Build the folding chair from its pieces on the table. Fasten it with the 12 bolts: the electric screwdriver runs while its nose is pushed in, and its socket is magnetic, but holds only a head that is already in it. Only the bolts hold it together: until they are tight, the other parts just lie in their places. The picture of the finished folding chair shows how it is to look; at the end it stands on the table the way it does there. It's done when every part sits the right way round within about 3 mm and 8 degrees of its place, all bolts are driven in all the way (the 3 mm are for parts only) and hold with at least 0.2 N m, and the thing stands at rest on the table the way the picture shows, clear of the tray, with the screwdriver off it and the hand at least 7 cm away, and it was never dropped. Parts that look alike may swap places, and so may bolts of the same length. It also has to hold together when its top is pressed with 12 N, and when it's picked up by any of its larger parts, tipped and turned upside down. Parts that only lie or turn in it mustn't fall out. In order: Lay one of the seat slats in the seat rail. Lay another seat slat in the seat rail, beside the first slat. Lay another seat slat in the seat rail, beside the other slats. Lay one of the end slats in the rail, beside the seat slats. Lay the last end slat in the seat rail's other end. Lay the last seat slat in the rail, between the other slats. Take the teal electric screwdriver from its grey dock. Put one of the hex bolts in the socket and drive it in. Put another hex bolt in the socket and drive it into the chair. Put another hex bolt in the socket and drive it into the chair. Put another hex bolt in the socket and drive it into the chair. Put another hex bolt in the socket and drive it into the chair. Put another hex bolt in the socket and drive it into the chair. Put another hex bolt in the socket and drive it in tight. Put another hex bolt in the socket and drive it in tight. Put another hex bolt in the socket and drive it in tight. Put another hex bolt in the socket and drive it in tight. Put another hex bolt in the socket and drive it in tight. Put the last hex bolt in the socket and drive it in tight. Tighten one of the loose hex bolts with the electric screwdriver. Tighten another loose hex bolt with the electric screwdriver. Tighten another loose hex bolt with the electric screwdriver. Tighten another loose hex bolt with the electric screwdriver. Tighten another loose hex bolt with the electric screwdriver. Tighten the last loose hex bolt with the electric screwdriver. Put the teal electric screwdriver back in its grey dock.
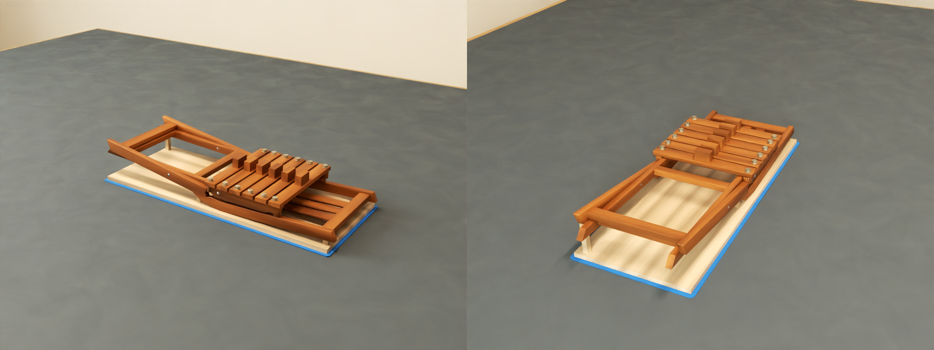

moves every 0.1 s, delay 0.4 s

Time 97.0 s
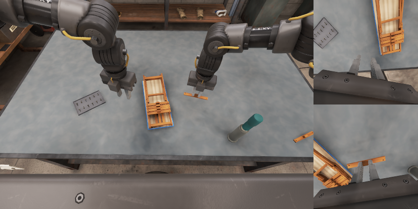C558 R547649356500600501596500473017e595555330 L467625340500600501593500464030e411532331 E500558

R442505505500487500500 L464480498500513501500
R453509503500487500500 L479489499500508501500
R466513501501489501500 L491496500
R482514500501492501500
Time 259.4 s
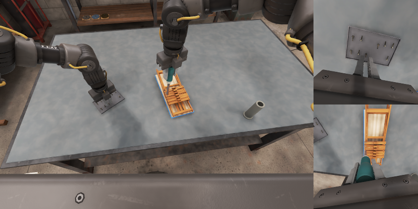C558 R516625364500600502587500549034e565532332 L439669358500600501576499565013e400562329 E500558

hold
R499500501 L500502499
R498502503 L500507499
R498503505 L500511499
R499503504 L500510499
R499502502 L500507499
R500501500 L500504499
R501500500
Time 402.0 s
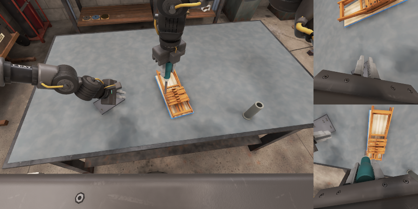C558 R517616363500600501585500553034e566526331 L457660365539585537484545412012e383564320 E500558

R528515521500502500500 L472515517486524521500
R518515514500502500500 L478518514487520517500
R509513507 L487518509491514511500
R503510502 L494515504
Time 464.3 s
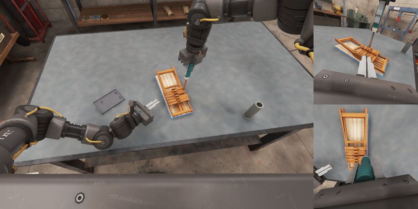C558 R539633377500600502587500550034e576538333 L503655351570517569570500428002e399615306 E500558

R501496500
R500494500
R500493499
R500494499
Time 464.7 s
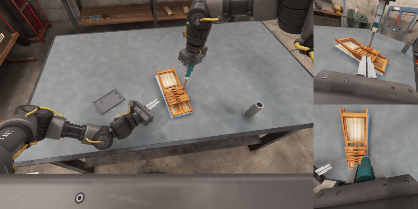C558 R539632377499600501585500552034e576537333 L503655351570517569570500428002e399615305 E500558

hold
hold
hold
hold
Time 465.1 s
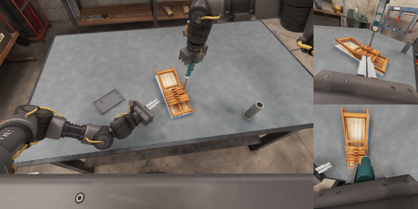C558 R539631377500600501585500553034e576536332 L503655351570517569570500428002e399615305 E500558

hold
hold
hold
hold
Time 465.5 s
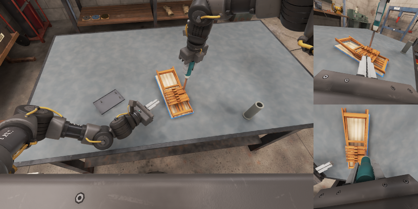C558 R540630377500600501585500553034e576536332 L503655351570517569570500428002e399615305 E500558

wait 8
R499493499
R497482498
R489470493
R479463485
R468464476500501500500
R461470470
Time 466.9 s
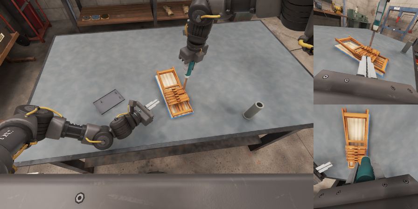C558 R539628377500600501585500553034e576534332 L503656351570518569570500428002e399615305 E500558

R456478466499501500500
R454484464499501500500
R456489466499502500500
R459493470500502500500e473493497
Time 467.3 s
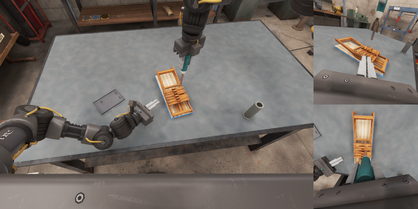C558 R530616371499600502585500552034e575527330 L503655351570517569570500428002e399615305 E500558

R465497476
R474502481500501500500
R484506487
R493508494
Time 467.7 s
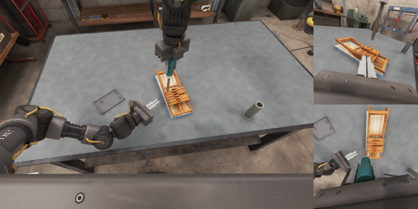C558 R511610356500600501587500550034e564522329 L503655351570517569570500428002e399615305 E500558

R498507499
R500504500
hold
R500500499
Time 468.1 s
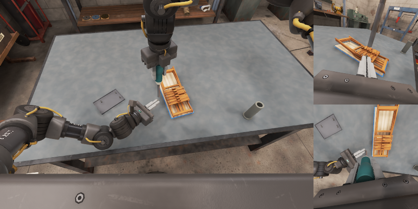C558 R503612351500600501587500549034e558523329 L503655351570517569570500428002e399615305 E500558

hold
hold
hold
hold
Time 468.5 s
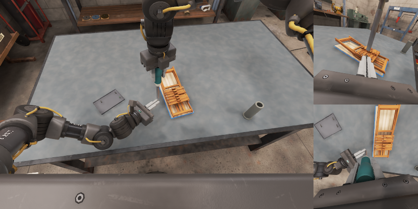C558 R503614351500600501587500549034e558524330 L503655351570517569570500428002e399615305 E500558

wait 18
L500498500
L500494500
L500492500
L500492500
L500494500
L500494501
L500496500
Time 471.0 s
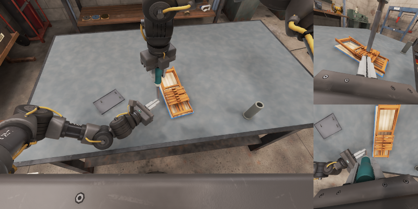C558 R503614351500600501587500549034e558524330 L503654351571517569570500428002e398614306 E500558

L499498498
L499500498
L500500501
L500500502
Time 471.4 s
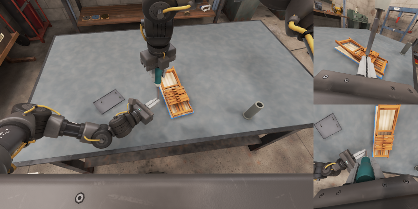C558 R503614351500600501587500549034e558524330 L503652351570518569570500428002e398613306 E500558

L498499500
L498499498
L502499499
L503499500
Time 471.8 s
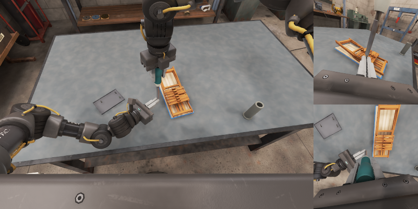C558 R503614351500600501587500549034e558524330 L503652351570517569570500428002e398613306 E500558

L499499500
hold
hold
L501499500
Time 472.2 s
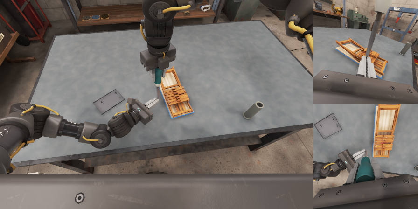C558 R503614351500600501587500549034e558524330 L503651351571517569570500428002e398613306 E500558

hold
hold
hold
hold
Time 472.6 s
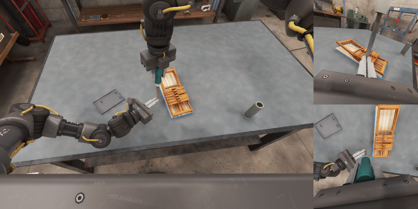C558 R503614351500600501587500549034e558524330 L503651351570518569570500428002e397613306 E500558

hold
hold
hold
hold
hold
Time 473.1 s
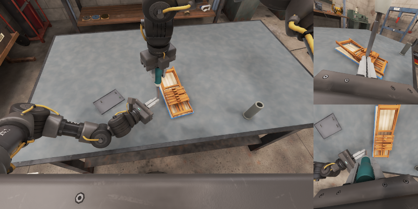C558 R503614351500600501587500549034e558524330 L503651351570518569570500428002e397613306 E500558

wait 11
L501499500
hold
L501498500
hold
hold
hold
hold
hold
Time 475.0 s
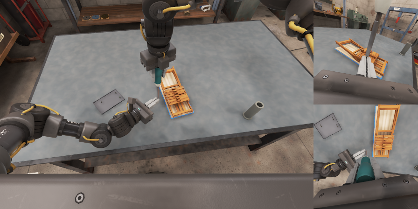C558 R503613351500600501587500549034e558524329 L503651351570518569570500428002e397613306 E500558

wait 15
L500498500501500499500
L500496500504500496500
R500501500 L501494501506500494500e506507496
L501494501508500492500
L501494500508500492500
L501495500506500494500
L500497499
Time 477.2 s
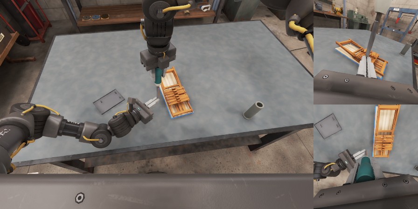C558 R503613351500600501587500549034e558524329 L503650352571514569570500428002e398614305 E500558

L500498500
L500500499
R501502500500497500500
R501502500500495500500
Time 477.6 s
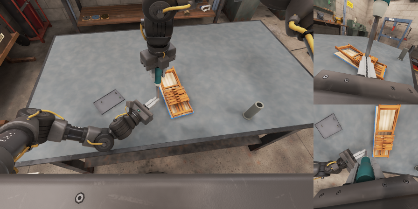C558 R503613351500600501587500549034e558524329 L503650352572503570570500428002e400617303 E500558

R500501500500494500500
R500501499501496500500 L500499500
L500500500
R500501499500499500500 L500501500
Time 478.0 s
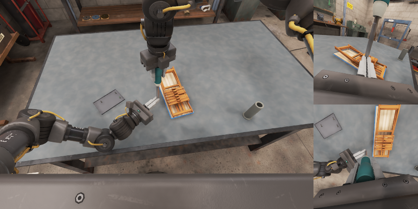C558 R503613351499600501586500551034e558524330 L503650352572503570570500428002e400618303 E500558

R500501500
hold
hold
hold
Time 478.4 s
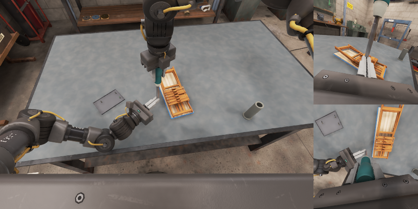C558 R503613351499600501584500555034e558524329 L503650352572502570570500428002e400618303 E500558

hold
hold
hold
hold
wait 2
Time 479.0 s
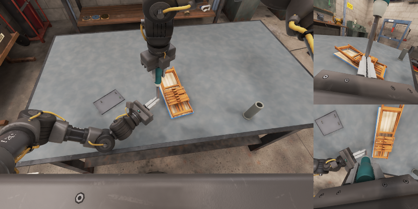C558 R503614351499600501583500555034e558524329 L503650352572502570570500428002e400618303 E500558

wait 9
L500500500500500500515
L500500500500500500508
hold
hold
L500500499
L496499495
L491499491
L480499487500500502506
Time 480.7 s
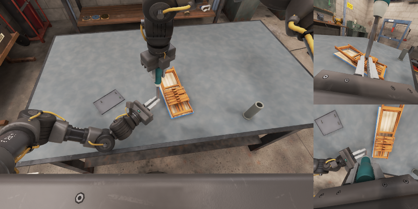C558 R503614351499600501583500555034e558524330 L503650352572502570570500428010e400618303 E500558

L471500484500500506500
L463503489501501516500e464474500
L460506496501503527497
L458506505501506534500
L457508507500508537500
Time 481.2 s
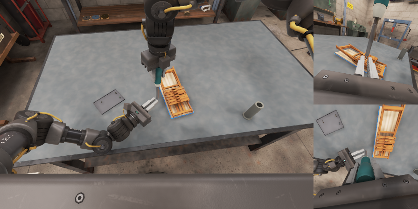C558 R503614351499600500583501555034e558524329 L498650348571504570570501428015e393616300 E500558

L457507510500510537500
R501499500 L457506510500512536500e474442510
R504498502 L456506511499514535500
R510497505500501500500 L455507511497516535500e486447508
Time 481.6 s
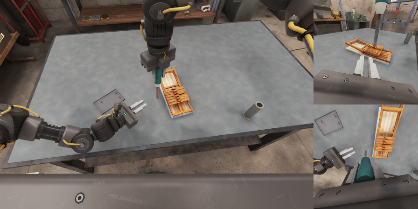C558 R503614351499600501583500555034e558524330 L483652348569528567561526425013e379598304 E500558

R520499510 L457508513496518534500
R531503515500502500500 L459508515495520533500
R541506520500502500500 L458508515493521532500e511462518
R548507524500502500500 L457508515492522531500
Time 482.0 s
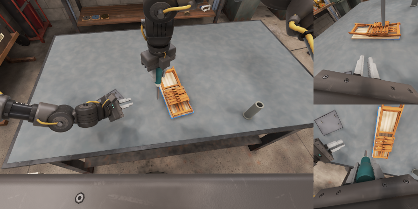C558 R504613352499600501583500555034e559523330 L466654352558558556530549418013e371576308 E500558

R551510525500502500500 L456510514490524529500
R551512525501502500500 L457511515489525527500
R545514524501502500500 L459513515488526526500
R538514522500502500500 L460514513487526524500
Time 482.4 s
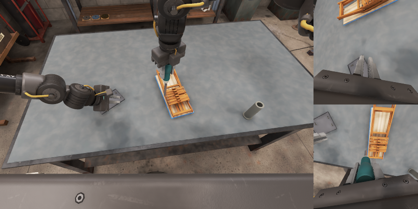C558 R516615358499600501585500553034e570525330 L450658357541583539486548413013e373562313 E500558

R527514517500502500500 L465516511486525521500
R517514511500502500500 L471517509487521517500
R508511505 L483516505491514511500
R502509501 L492514502
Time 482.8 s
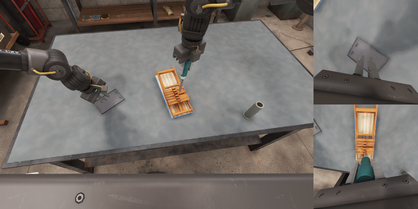C558 R533619366499600501586500551034e579528330 L436662362521596520449528419013e382555320 E500558

R499505500 L498509501
R498502500 L500505500
L500502501
hold
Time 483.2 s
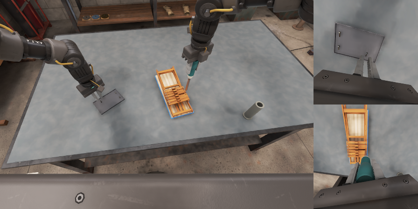C558 R542625371499600501587500549034e583532330 L424669365501600500424501435013e398556329 E500558

hold
hold
hold
hold
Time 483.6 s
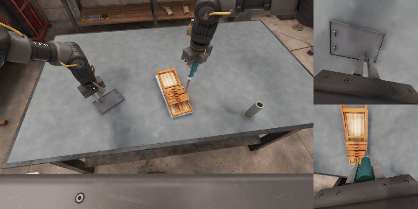C558 R541627371499600501587500549034e583533331 L424671366500600500424500436013e399557329 E500558

hold
hold
hold
hold
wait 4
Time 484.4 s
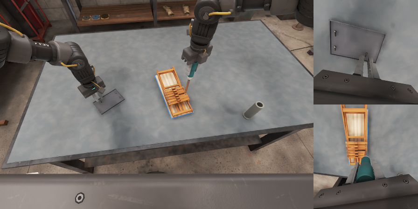C558 R541627371499600501587500549034e582533331 L424671366500600500424500436013e399557329 E500558

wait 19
R499500502 L501503499
R497502505 L501508500
R497504506 L501510500
R498504504 L500508500e506504502
L500505500
R500501500 L500503499
hold
R499500500
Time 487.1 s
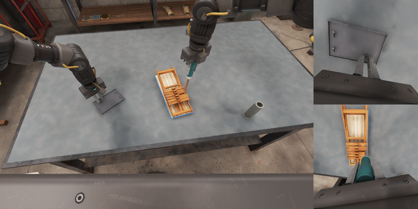C558 R541628373499600501587500549034e580534332 L424674366501600500424500436013e400560330 E500558

hold
R499500500
R500500500
hold
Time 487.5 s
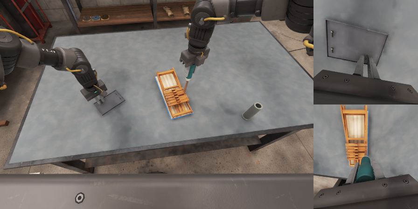C558 R540631373499600501587500549034e580537332 L424677366500600500424500436012e400562330 E500558

R500500500
R500500500
hold
R501500499
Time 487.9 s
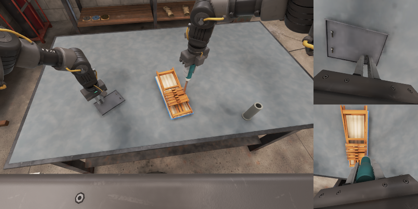C558 R540632374499600501587500549034e580537332 L424677366500600500424500436012e401562330 E500558

R500500498
R500500498
hold
R500499499
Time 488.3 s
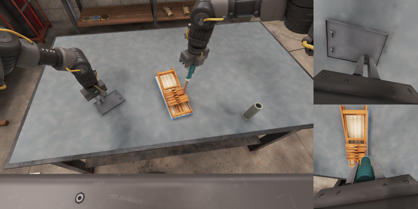C558 R540632374499600501587500549034e580537332 L424677366500600500424500436012e401562330 E500558

hold
hold
hold
hold
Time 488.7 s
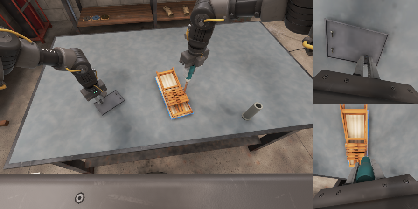C558 R540632373499600501587500549034e580537332 L424677366500600500424500436012e400562330 E500558

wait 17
R500501500
hold
R499501500
R499500500
R500500499
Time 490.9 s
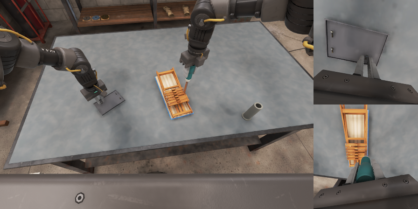C558 R540632373499600501587500549034e580537332 L424677366500600500424500436012e400562330 E500558

hold
R502500499
hold
R500500500
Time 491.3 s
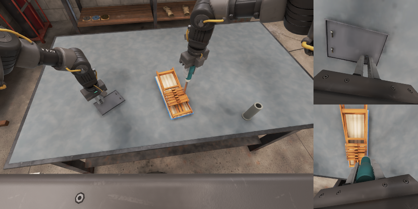C558 R540633373500600501587500549034e580538332 L424677366500600500424500436012e400562330 E500558

hold
R500499498
hold
R501500500
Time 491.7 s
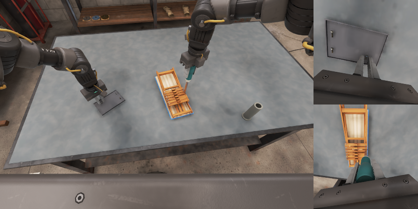C558 R541633373499600501587500549034e581538332 L424677366500600500424500436012e400562330 E500558

R500500501
R498500500
hold
R500500499
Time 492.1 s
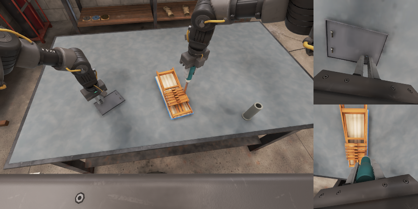C558 R541633373499600502587500549034e581538332 L424677366500600500424500436012e401562330 E500558

hold
hold
hold
hold
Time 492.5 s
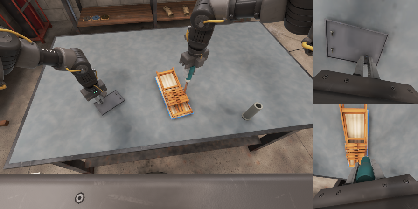C558 R540633373500600501587499549034e580538332 L424677366500600500424500436012e401562330 E500558

hold
hold
hold
hold
hold
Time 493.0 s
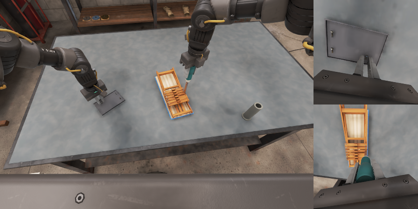C558 R541633373499600502587500549034e581538332 L424677366500600500424500436012e401562330 E500558

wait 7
R500501500 L500501500500499500488
R500502499
R500504499
R500505499
R500505500
R500505500
hold
hold
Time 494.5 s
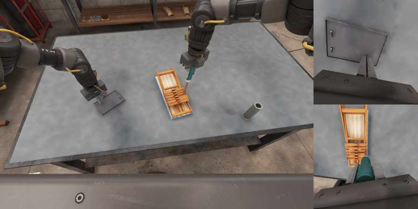C558 R541633373499600502587500549034e581538333 L424677366500600500424500435002e401562330 E500558

L501498500
R500504500 L501492500e500491501
L505485500502497498500
L514479498505491494500
